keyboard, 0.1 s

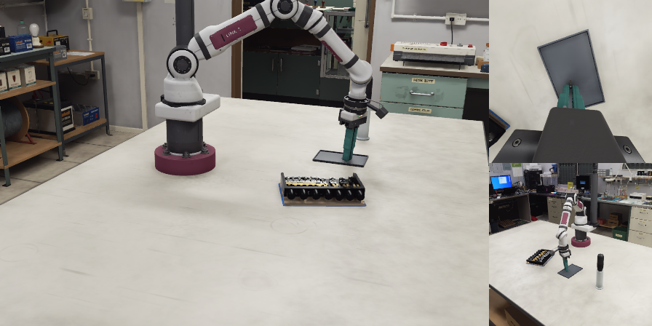R 305 513 1542, -6 100 6, 69 0 73, 6. Camera 532, 0 33 94, 100 -1 0

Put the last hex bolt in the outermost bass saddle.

> x6
